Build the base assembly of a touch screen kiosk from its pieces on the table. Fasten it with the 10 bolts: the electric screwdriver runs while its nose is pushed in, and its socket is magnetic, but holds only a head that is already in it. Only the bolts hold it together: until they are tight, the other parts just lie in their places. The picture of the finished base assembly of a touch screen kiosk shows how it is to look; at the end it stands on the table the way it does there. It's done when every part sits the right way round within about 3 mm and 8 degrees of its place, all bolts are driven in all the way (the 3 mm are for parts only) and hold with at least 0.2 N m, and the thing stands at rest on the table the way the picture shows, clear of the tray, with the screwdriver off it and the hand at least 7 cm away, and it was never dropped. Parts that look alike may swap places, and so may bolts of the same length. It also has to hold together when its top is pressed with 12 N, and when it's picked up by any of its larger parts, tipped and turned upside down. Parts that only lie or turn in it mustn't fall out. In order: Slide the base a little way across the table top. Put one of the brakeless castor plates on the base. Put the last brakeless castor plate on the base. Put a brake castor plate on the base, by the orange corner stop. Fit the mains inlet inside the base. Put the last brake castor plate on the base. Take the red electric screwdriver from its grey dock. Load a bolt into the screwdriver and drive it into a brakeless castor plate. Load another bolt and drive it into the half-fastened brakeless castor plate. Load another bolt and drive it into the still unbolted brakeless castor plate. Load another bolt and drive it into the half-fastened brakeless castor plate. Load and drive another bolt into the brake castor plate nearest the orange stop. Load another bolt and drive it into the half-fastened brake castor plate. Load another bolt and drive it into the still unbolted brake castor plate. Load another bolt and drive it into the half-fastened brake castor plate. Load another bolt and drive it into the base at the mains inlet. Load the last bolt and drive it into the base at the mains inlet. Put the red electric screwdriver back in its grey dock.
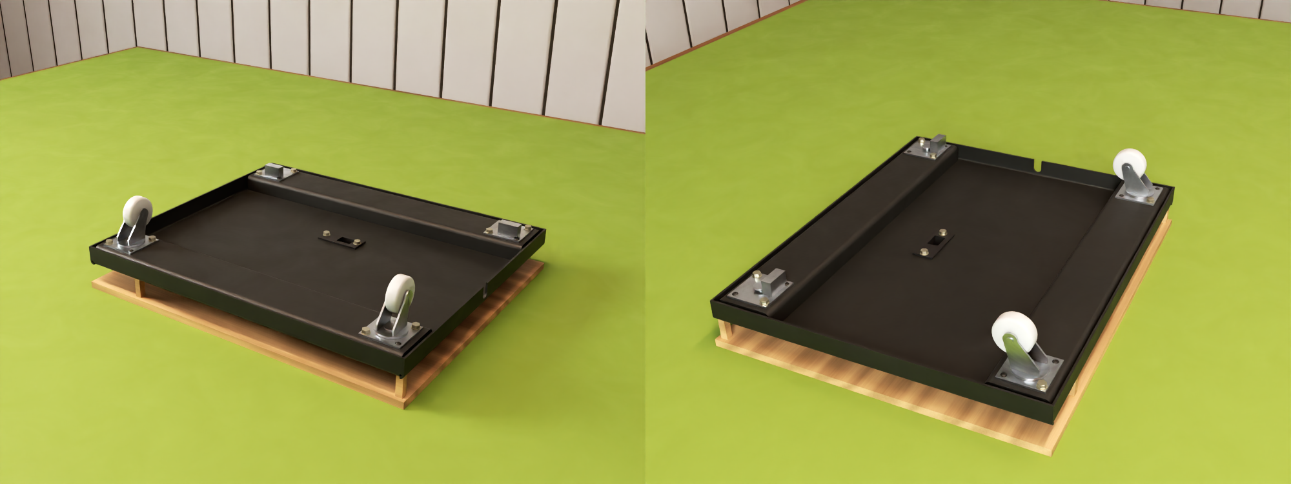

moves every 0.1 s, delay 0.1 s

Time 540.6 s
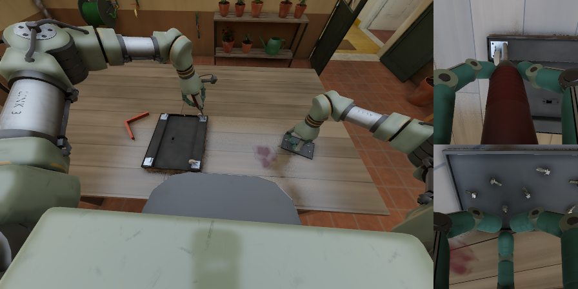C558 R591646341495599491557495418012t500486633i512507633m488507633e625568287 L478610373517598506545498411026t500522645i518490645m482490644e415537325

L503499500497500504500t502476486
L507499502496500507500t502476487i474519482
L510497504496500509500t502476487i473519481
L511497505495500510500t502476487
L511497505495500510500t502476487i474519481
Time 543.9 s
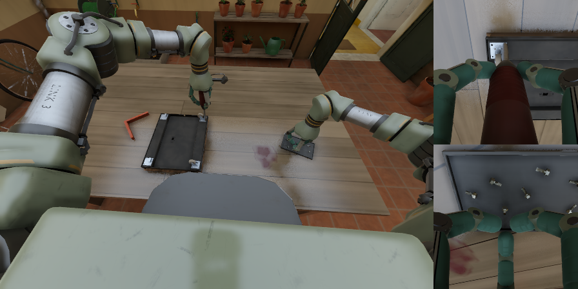C558 R591646341495599491557495418012t500486633i512507633m488507633e625568286 L484611375501600497545497411026t500522645i518490645m482490644e432535329

Lt502476487
Lt502476487
Lt502476487
Lt502476487
Lt502476487
Lt502476487
Lt502476487
Lt502476487
Lt502476487
Lt502476487
Lt502476487
Lt502476487
Lt502476487
Lt502476487
Lt502476487
Lt502476487
Lt502476487
Lt502476487
Lt502476487
Lt502476487
Lt502476487
Lt502476487
Lt502476487
Lt502476487
Lt502476487
Lt502476487
Lt502476487
Lt502476487
Lt502476487
Lt502476487
Lt502476487
Lt502476487
Lt502476487
Lt502476487
Lt502476487
Lt502476487
Lt502476487
Lt502476487
Lt502476487
Lt502476487
Lt502476487m523512486
R499499499500501500500 Lt502476487
R499500499500504500500 L499499498t502476487
R499503499500508500500 L499501498t502476487
R499507499500513500500 L499505499t502476487
R499510498500515500500 L499507499t502476487i474519480
R499510498500513500500 L499508499t502476487
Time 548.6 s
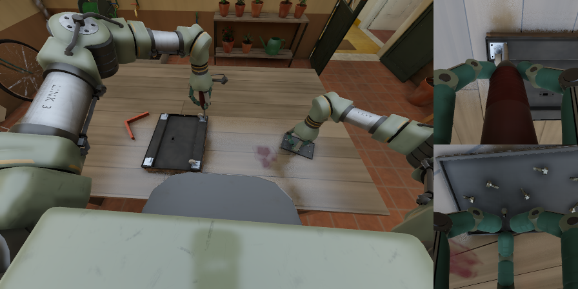C558 R591647341494599491549495413012t500486633i512507633m488507633e625569286 L484611376501600497545497411026t500522645i517490645m482490644e433535330

R498508499500509500500 L499507499t502476487
R498506499 L499507499t502476487i474519481
Lt501476487
R499501499 Lt501476487
R499501499 Lt501476487
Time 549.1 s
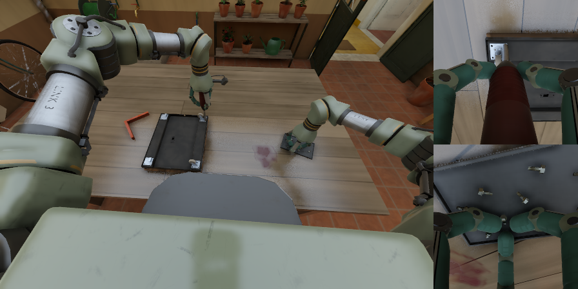C558 R591650342493599492540495409011t500486632i512507632m488507633e625571286 L484612376501600497545497411026t500522645i517490645m482490644e433536330

Lt501476487
Rt500502499i498498499m503498498 Lt501476487
Rt500504498i495497497m506497496 L499506498t501476487
Rt500505497i493496496m507496495 Lt501476487
Lt501476487
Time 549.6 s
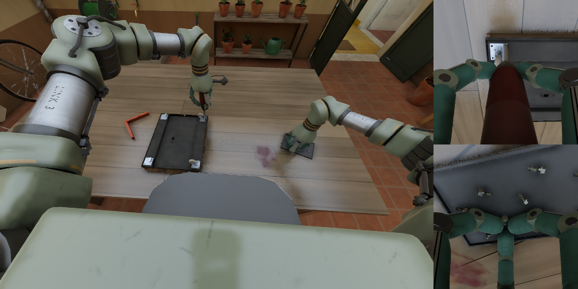C558 R591651342493599492540495408005t500489631i509505630m491505630e625571286 L484612376501600497545497411026t500522645i517490645m482490644e433536330

Rt500503499i496498498m504498498 Lt501476487
Rt500501501i499499500m501499501 Lt501476487
Rt500500501 Lt501476487
Rt500501501 Lt501476487
R499497499i498499499 L498506498t501476487
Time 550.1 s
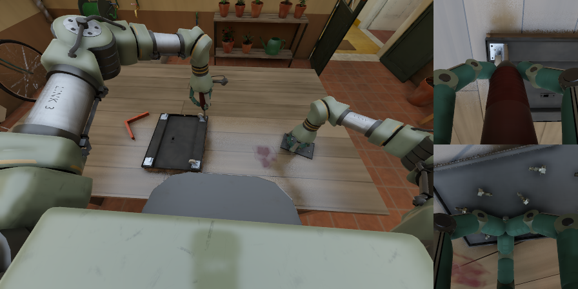C558 R591651341493599492540495409000t500491630i507504630m493504630e625572286 L484613376501600498545498411026t500522645i517490645m482490644e433536330

R499496499 Lt501476487
R498493500m502499500 L498506498500500499500t501476487
R498490500t500502499m502499499 L499506498t501476487
R499486500i497498499 L499507498t501476487
R500484500 Lt501476487
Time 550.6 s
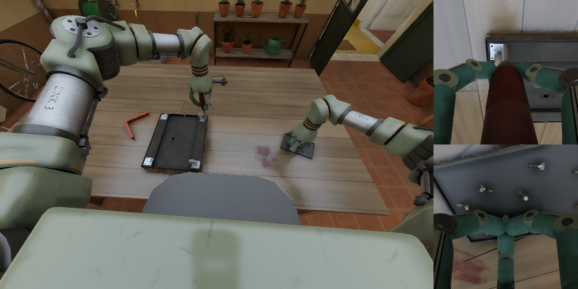C558 R590649341493599492540495409000t500492631i507504631m494504631e625571286 L483613376501600498546497411026t500522645i517490645m482490644e433536330

R501485500 Lt501476487
R501488499m502498499 Lt501476487
R500492499 Lt501476487
Lt501476487
Rm503499499 Lt501476487
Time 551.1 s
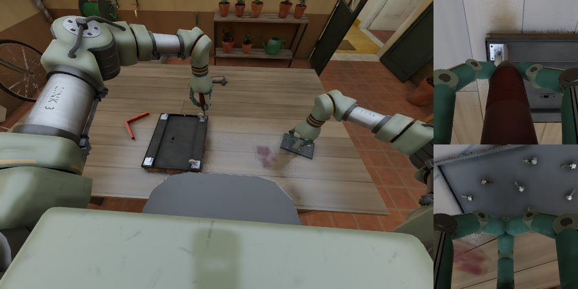C558 R591644341493599492540495409000t500492631i507504631m494504631e626568286 L484613376501600498546498411026t500522645i517490645m482490644e433536330

Lt501476487
Lt501476487
Ri496498498 Lt501476487
Rt500503499 L499506498t501476487
L498506498t501476487i476522481m524510486
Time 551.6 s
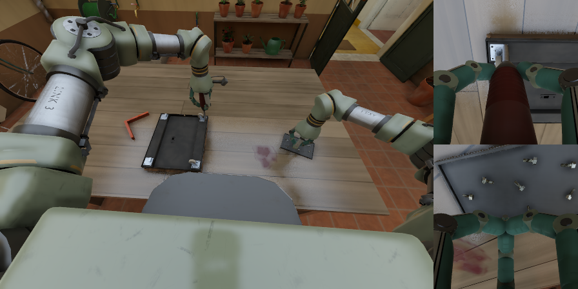C558 R591644341493599492540495409000t500492631i507504632m494504631e626568286 L484613376501600498546498411026t500522645i516489645m481491644e433536330

Rm503498498 Lt501476487i476521481
Lt501476487i476521482
Lt501476487
Lt501476487
Lt501476487i475521481
Lt501476487m524510486
Lt501476487i476521481
L499505498t501476487
L499503498t501476487
L499500498t501476487
L499496497t501476487
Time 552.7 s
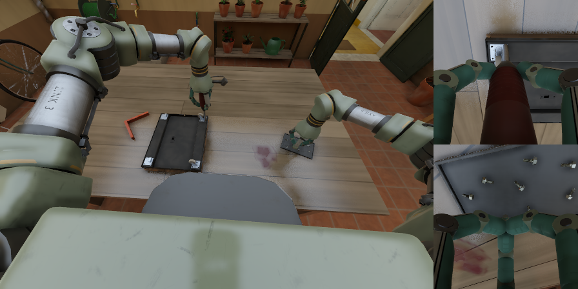C558 R591644341493599492540495409000t500492632i507504632m494504631e626568286 L484613376501600498546497411026t500522645i517489645m482490644e432536330

L499493497t501476487
L498489497t501476487i477521482
L498483498t501476487i478521483
L499474498t501476487
L499472497t501476487i475521481
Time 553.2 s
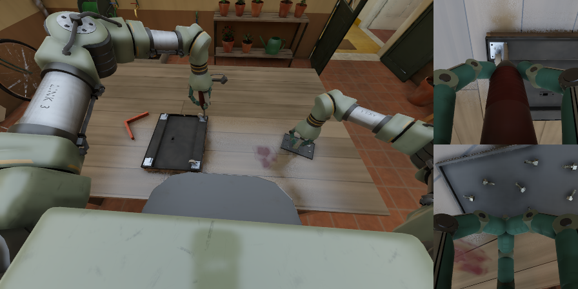C558 R591644341493599491540495409000t500492632i507504632m494504631e626568285 L483610375501600497545497411026t500522645i518490645m482490644e432534329

L500478497t501476487
L500486498t501476487
Lt501476487i476521481
Lt501476487
Lt501476487
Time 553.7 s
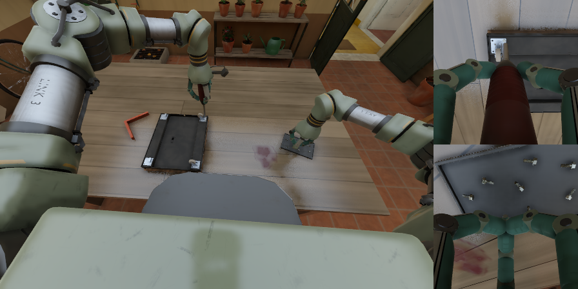C558 R591644341493599491540495409000t500492632i507504632m494504631e626568285 L484603375501600497545497411026t500522645i518490645m482490644e432530328

Lt501476487
Lt501476487
Lt501476487
Lt501476487
Lt501476487
Lt501476487
Lt501476487
Lt501476487
Lt501476487
Lt501476487
Lt501476487
Lt501476487
Lt501476487
Lt501476487
Lt501476487
Lt501476487
Lt501476487
Lt501476487
Lt501476487
Lt501476487
Lt501476487
Lt501476487
Lt501476487
Lt501476487
Lt501476487
Lt501476487
Lt501476487
Lt501476487
Lt501476487
Lt501476487
Lt501476487
Lt501476487
Lt501476487
Lt501476487
Lt501476487
Lt501476487
Lt501476487
R495497499501496501500 L499498495500500497500t501476487
R489495498501491503500 L500499489500501494500t501476487
R478492497503481507500 L502501479500502486500t501476487
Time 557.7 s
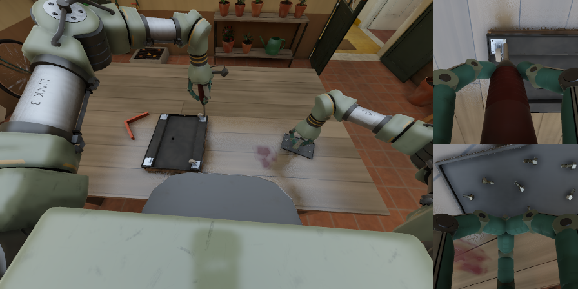C558 R590644341493599492542495409000t500492632i507504632m494504631e626568285 L484603375503600497545497411026t500522645i518490645m482490644e430530328

R468490495505472511500 L504502468499503479500t501476487
R460490493508465514500 L504503459499504473500t501476487
R457491491510461515500 L503503454499504470500t501476487
R455492491512459516500 L504503451499504468500t501476487e436538477
R453492491513458516500 L505502450499504468500t501476487
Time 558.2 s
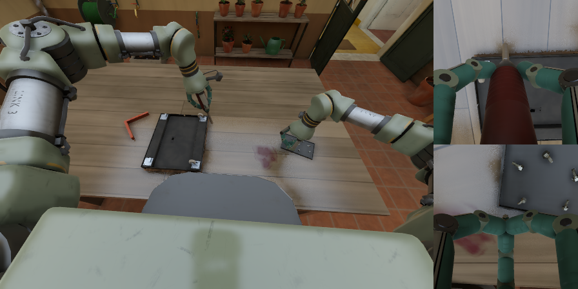C558 R578641339482598494572509431000t500492632i507504632m494504631e626568285 L486605363529596496539485409026t500522645i518490645m482490644e412537324

R454493492514459516500 L506503450500504467500t501476487i475521480
R455494492516459515500 L505505450500504467500t501476487
R456494492518460515500 L506507453501503469500t501476487
R456494492520461515500 L507507457501503471500t501476487
R456493491521462515500 L511508466501502477500t501476487
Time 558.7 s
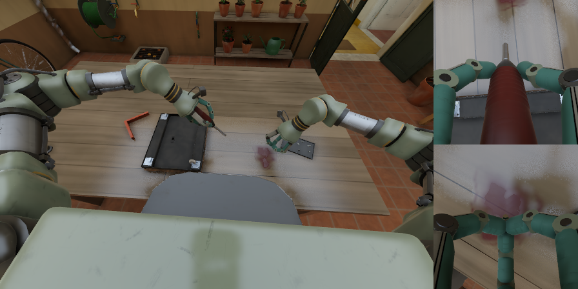C558 R558639336461592498592539493000t500492632i507504632m494504631e626572285 L491607341571570494522470407026t500522645i517490645m482490644e387559309

R456493491523462514500 L514511476501501484500t501476487
R456493491525463514500 L515511486t501476487
R457493492526464513500 L514509492t501476487
R458494492527466513500 L509505496t501476487
R459493493527468512500 L505501497t501476487
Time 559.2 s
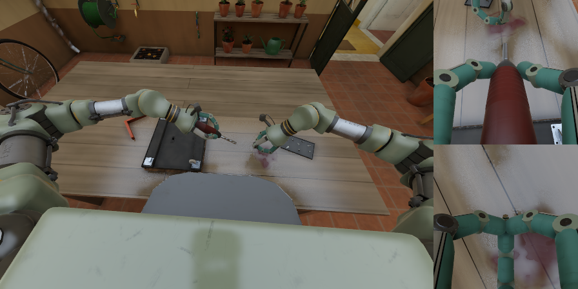C558 R541637334445584501574548548000t500492632i507504632m494504631e624576285 L496611334582556494515468407026t500522645i517490645m482490644e385568306

R465494494523474510500 Lt501476487
R473495495517480508500 Lt501476487
R484497496510488505500 Lt501476487
Lt501476487
R498499499 Lt501476487m524511486
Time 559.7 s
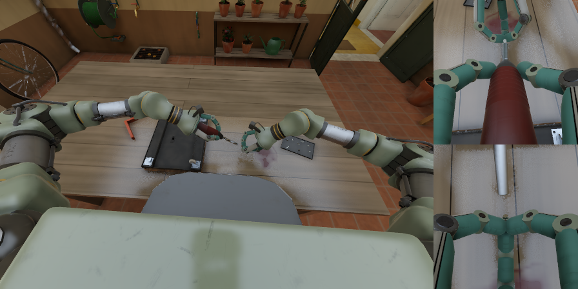C558 R527635332433574503544536582000t500492632i507504632m494504631e621581286 L497612333582556494515468407026t500522645i517490645m482490644e386568306

R500499499501500500500 L500498499t501476487
Lt501476487
Lt501476487
Lt501476487
Lt501476487
